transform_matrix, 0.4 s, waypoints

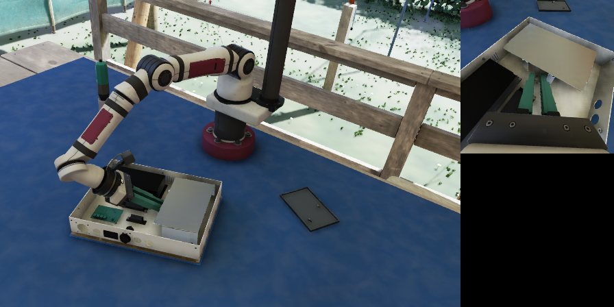R 378 37 33, -60 51 -62, 65 76 -1, 11. Camera 969 546 768, -71 -39 -58, -54 84 9
matrix: -0.463 0.650 -0.602 0.378 0.407 0.760 0.507 0.037 0.787 -0.010 -0.617 0.033; gripper: 0.011

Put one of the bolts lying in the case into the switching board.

matrix: -0.453 0.658 -0.602 0.376 0.405 0.753 0.518 0.040 0.794 -0.008 -0.608 0.026
